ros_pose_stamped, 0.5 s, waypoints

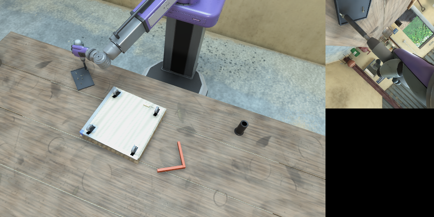R 477 -440 161, -82 -57 -4, 57 -80 -19, 0, tips 35 65 102, 19 32 74, 6 29 74, -8 26 69, -20 27 70. Base. Camera 1275 283 1107, -51 -14 -85, -35 94 5
pose: {position: {x: 0.4773, y: -0.4397, z: 0.1612}, orientation: {x: 0.666, y: 0.279, z: -0.677, w: 0.145}}
gripper: {position: 0.0000}
thumb: {thumb_x: 0.0353, thumb_y: 0.0652, thumb_z: 0.1020}
index: {index_x: 0.0185, index_y: 0.0321, index_z: 0.0745}
middle: {middle_x: 0.0056, middle_y: 0.0291, middle_z: 0.0737}
ring: {ring_x: -0.0082, ring_y: 0.0260, ring_z: 0.0686}
little: {little_x: -0.0197, little_y: 0.0271, little_z: 0.0701}
base: {forward: 0.0000, left: 0.0000, turn_left: 0.000}

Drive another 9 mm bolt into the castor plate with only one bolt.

pose: {position: {x: 0.4766, y: -0.4376, z: 0.1613}, orientation: {x: 0.666, y: 0.281, z: -0.676, w: 0.145}}
gripper: {position: 0.0002}
thumb: {thumb_x: 0.0335, thumb_y: 0.0674, thumb_z: 0.1014}
index: {index_x: 0.0191, index_y: 0.0318, index_z: 0.0730}
middle: {middle_x: 0.0054, middle_y: 0.0290, middle_z: 0.0743}
ring: {ring_x: -0.0086, ring_y: 0.0289, ring_z: 0.0526}
little: {little_x: -0.0176, little_y: 0.0262, little_z: 0.0500}
